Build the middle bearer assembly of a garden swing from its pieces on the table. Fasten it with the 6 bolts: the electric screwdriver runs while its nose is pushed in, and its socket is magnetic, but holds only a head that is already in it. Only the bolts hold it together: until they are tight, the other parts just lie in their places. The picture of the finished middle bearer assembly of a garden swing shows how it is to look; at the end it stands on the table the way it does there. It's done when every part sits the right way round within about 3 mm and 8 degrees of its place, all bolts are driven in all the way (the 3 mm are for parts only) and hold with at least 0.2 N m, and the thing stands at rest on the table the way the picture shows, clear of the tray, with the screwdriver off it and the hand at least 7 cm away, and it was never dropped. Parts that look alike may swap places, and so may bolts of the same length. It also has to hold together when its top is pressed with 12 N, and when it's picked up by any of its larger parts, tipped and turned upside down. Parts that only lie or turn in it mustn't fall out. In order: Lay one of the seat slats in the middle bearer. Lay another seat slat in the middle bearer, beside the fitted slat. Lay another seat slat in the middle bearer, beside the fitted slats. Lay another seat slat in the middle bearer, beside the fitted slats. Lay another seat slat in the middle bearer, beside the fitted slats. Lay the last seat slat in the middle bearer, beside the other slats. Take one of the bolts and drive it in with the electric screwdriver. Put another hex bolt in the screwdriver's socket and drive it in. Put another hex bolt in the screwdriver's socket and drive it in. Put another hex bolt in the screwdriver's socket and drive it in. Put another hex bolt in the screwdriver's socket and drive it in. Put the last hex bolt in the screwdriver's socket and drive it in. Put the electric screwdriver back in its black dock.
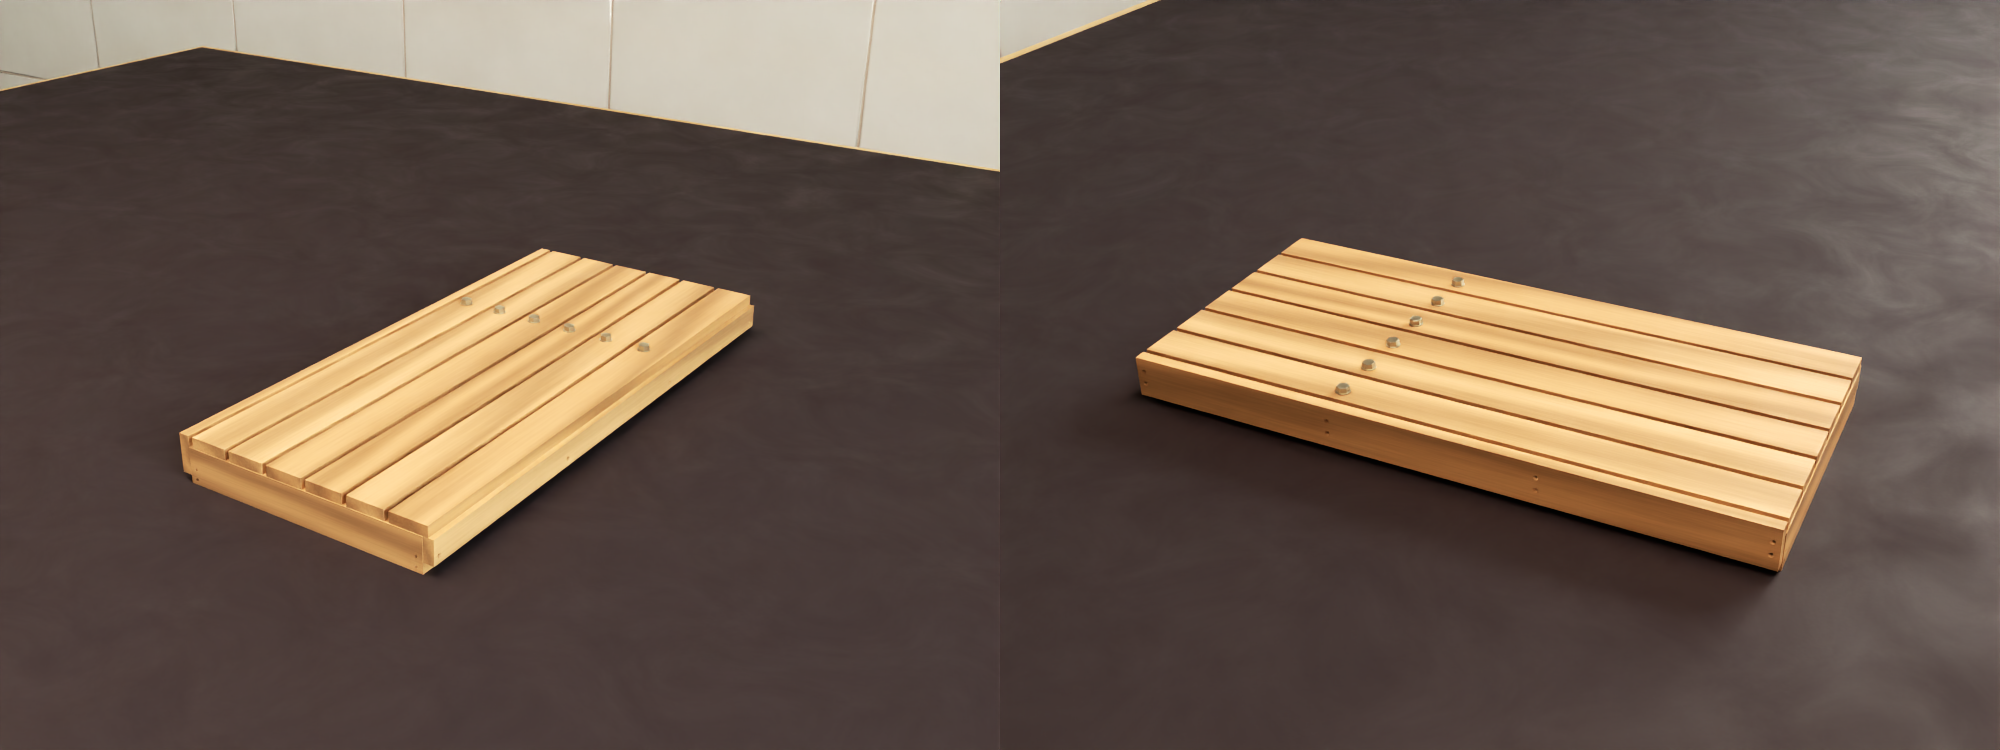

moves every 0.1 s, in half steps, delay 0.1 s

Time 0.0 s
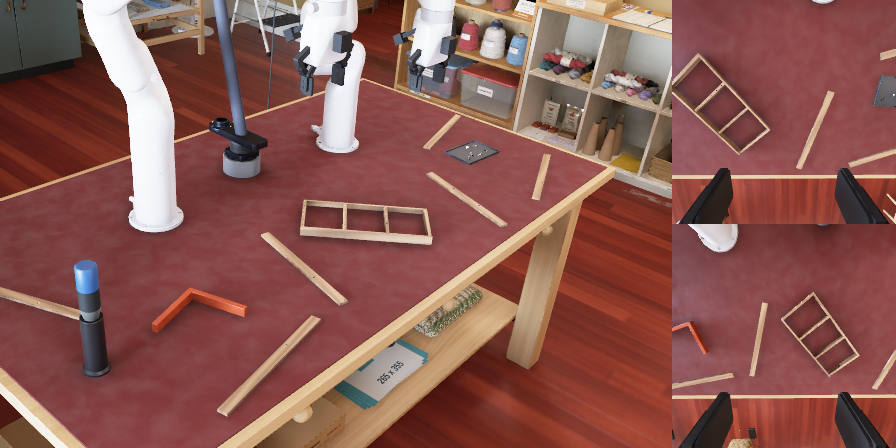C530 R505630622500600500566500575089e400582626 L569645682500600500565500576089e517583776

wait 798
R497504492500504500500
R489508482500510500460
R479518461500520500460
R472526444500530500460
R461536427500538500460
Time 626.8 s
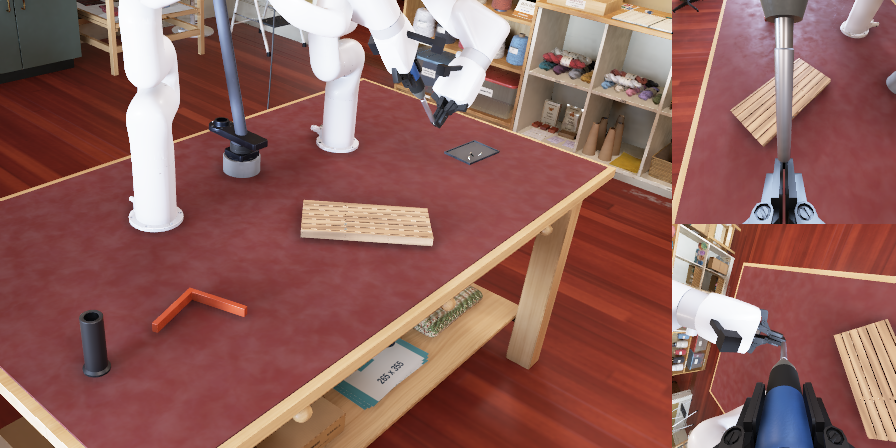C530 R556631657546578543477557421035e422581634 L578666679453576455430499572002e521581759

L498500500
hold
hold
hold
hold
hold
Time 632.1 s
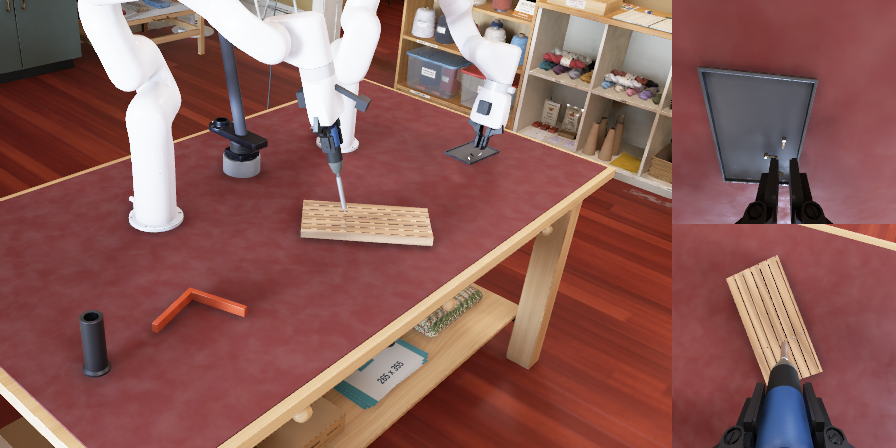C530 R513667637526597500463510407035e394583635 L625712753486597483576500435010e550587762

hold
hold
hold
hold
hold
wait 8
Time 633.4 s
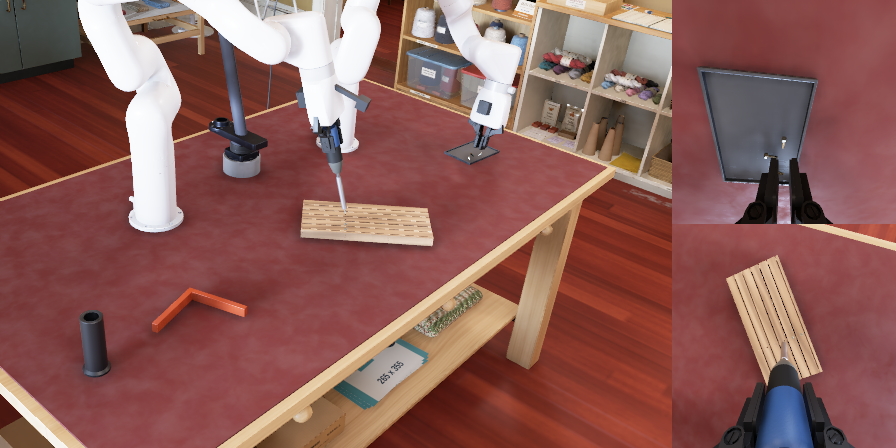C530 R513667637526597500463510407035e394583636 L625712753486597483576500435010e550587762

hold
hold
hold
hold
hold
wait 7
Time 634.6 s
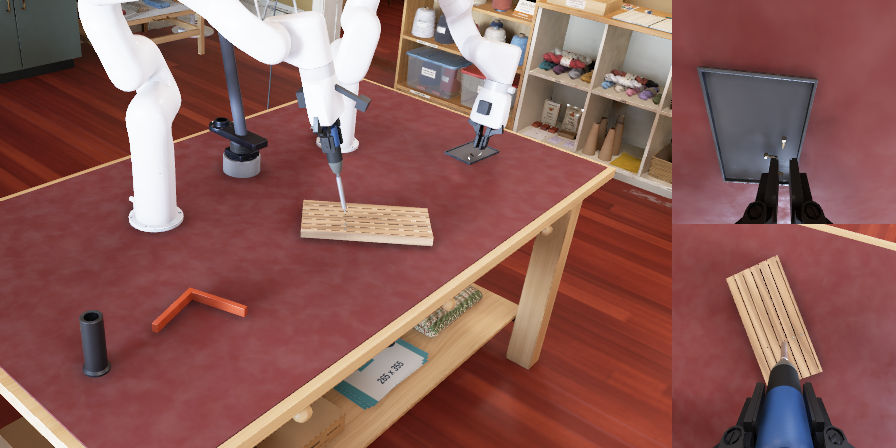C530 R513667637526597500463510407035e394583636 L625712753486597483576500435010e550587762

hold
hold
hold
hold
hold
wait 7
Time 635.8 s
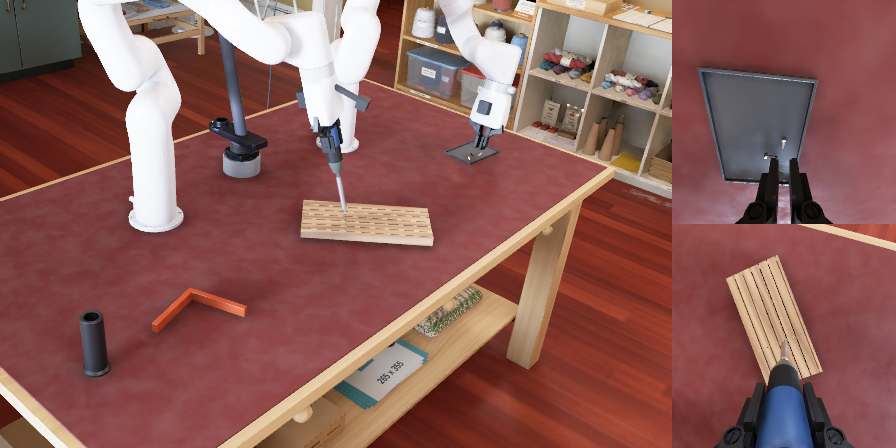C530 R513667637526597500463510407035e394583636 L625712753486597483576500435010e550587762

hold
hold
hold
hold
hold
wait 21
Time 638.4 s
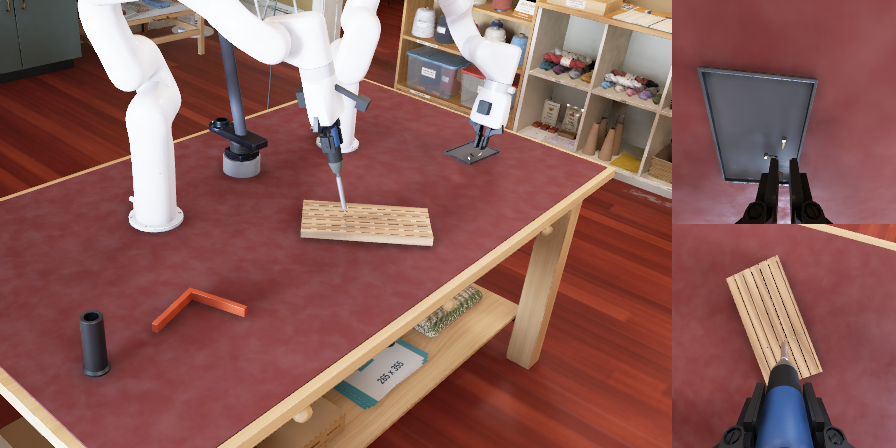C530 R513667637526597500463510407035e394583636 L625712753486597483576500435010e550587762

hold
hold
hold
hold
hold
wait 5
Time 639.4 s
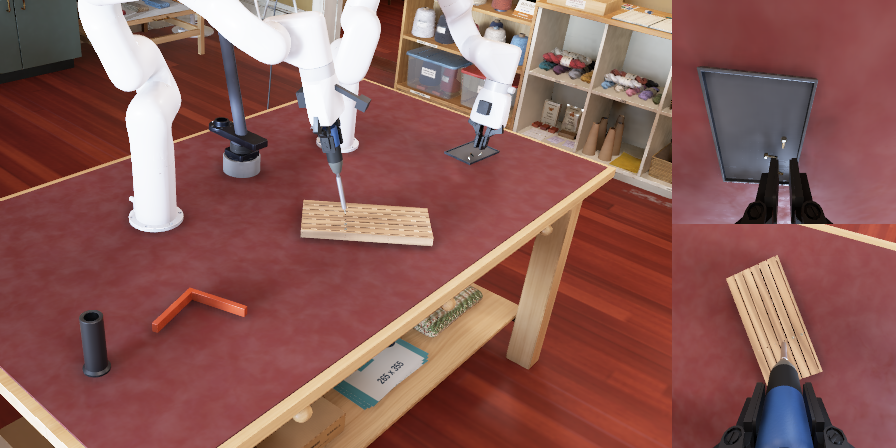C530 R513667637526597500463510407035e394583636 L625712753486597483576500435010e550587762

hold
hold
hold
hold
hold
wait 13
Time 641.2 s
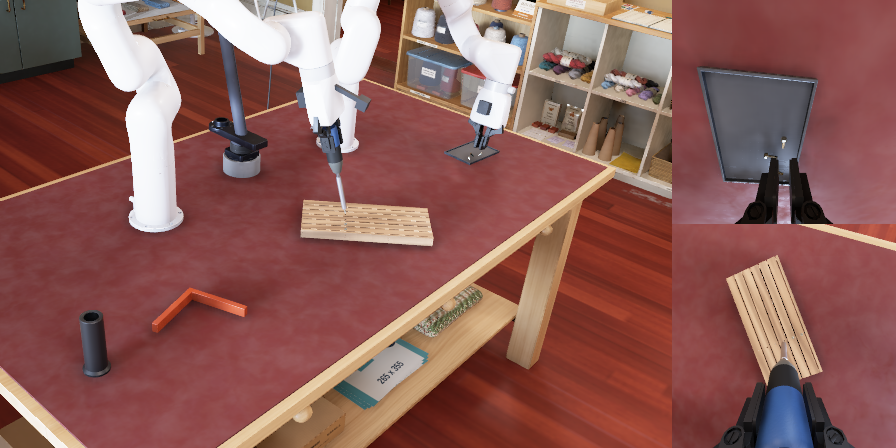C530 R513667637526597500463510407035e394583636 L625712753486597483576500435010e550587762

hold
hold
hold
hold
hold
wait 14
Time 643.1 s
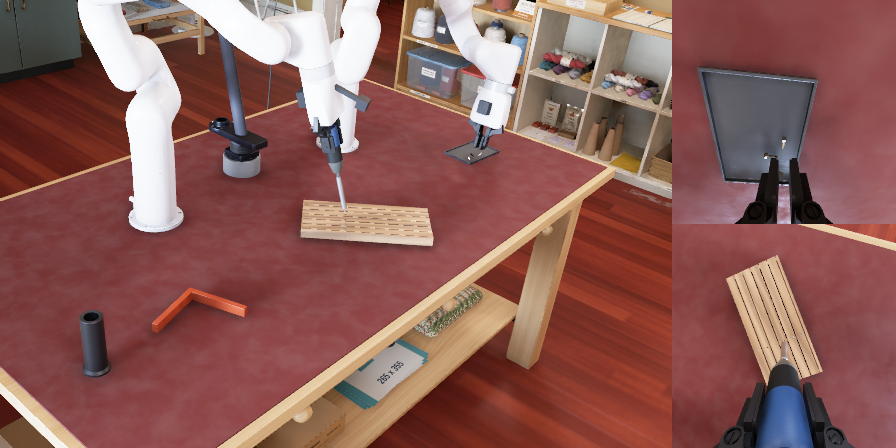C530 R513667637526597500463510407035e394583636 L625712753486597483576500435010e550587762

hold
hold
hold
hold
hold
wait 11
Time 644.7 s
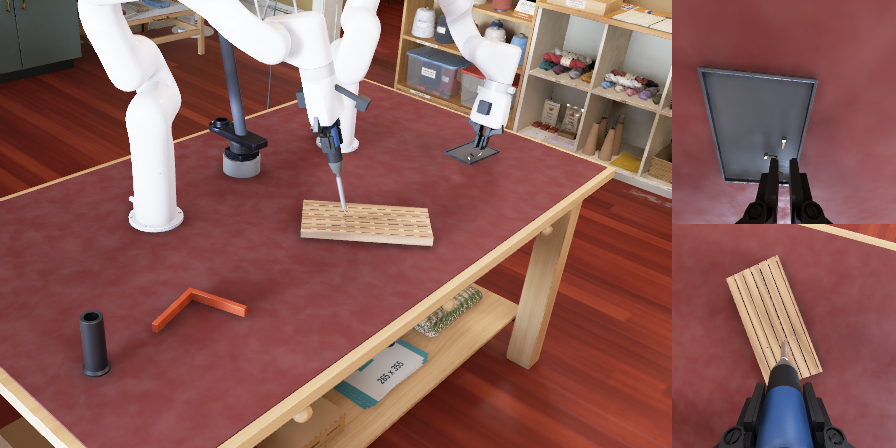C530 R513667637526597500463510407035e394583636 L625712753486597483576500435010e550587762

hold
hold
hold
hold
hold
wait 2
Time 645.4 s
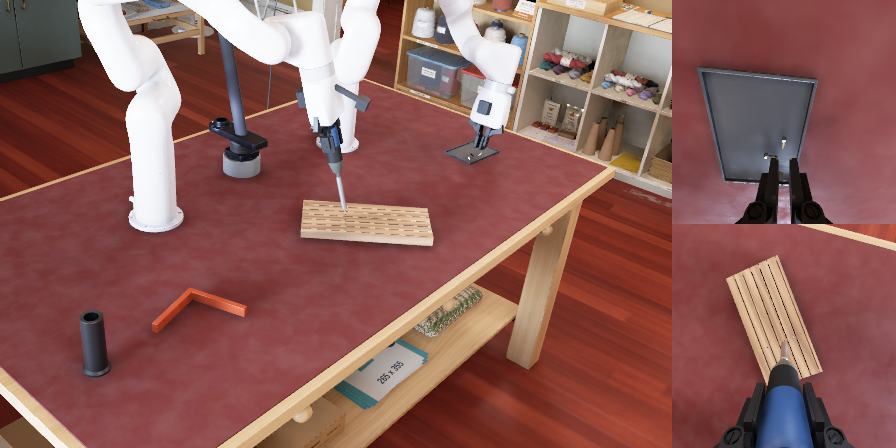C530 R513667637526597500463510407035e394583636 L625712753486597483576500435010e550587762

hold
hold
hold
hold
hold
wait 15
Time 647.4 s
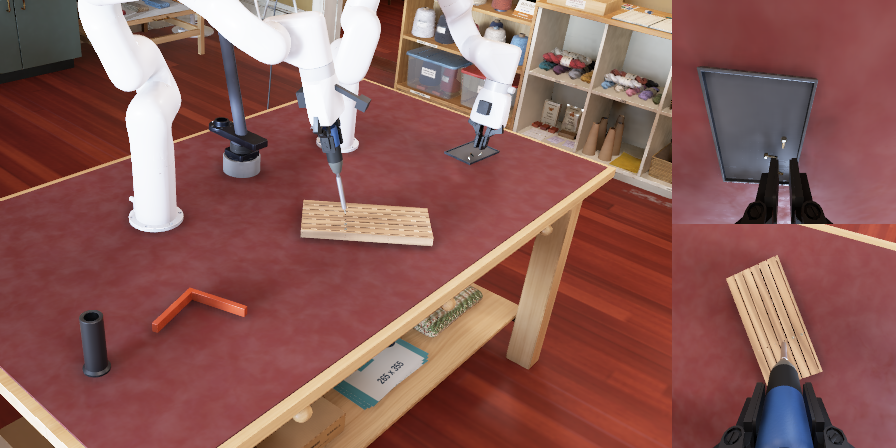C530 R513667637526597500463510407035e394583636 L625712753486597483576500435010e550587762

hold
hold
hold
hold
hold
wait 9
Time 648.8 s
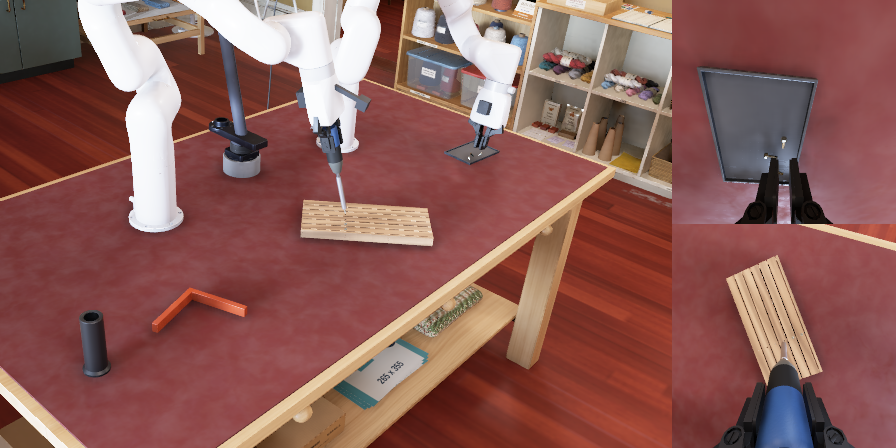C530 R513667637526597500463510407035e394583636 L625712753486597483576500435010e550587762

hold
hold
hold
hold
hold
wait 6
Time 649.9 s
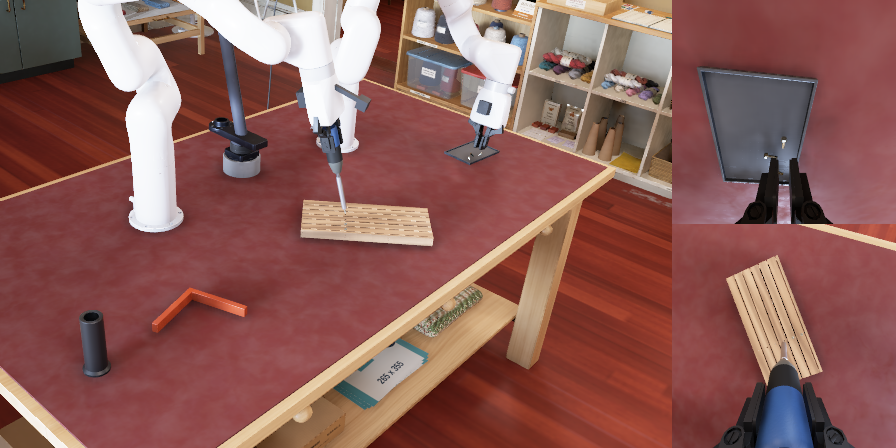C530 R513667637526597500463510407035e394583636 L625712753486597483576500435010e550587762

hold
hold
hold
hold
hold
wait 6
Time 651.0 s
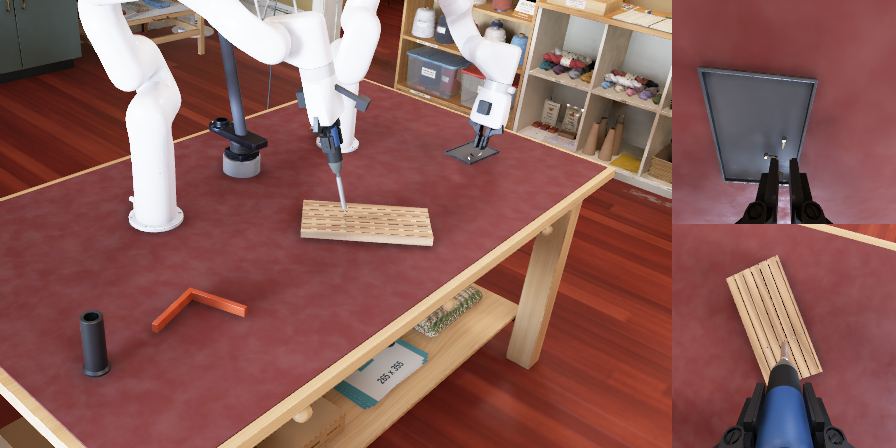C530 R513667637526597500463510407035e394583636 L625712753486597483576500435010e550587762

hold
hold
hold
hold
hold
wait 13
